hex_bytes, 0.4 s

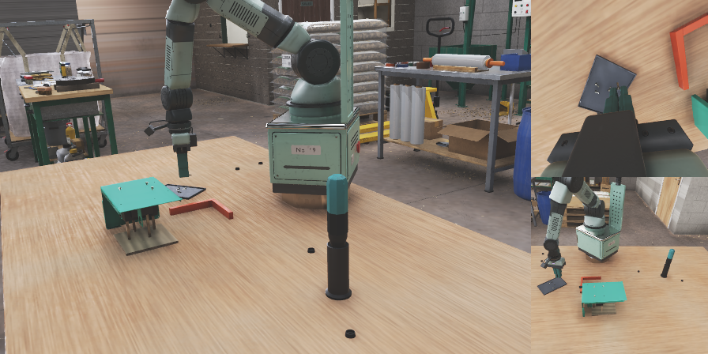R -265 406 1439, -1 100 -3, 20 -3 -98, 6. Camera 479, -2 29 96, 100 5 0

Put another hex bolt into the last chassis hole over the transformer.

6E4AB14D4615768564F3F
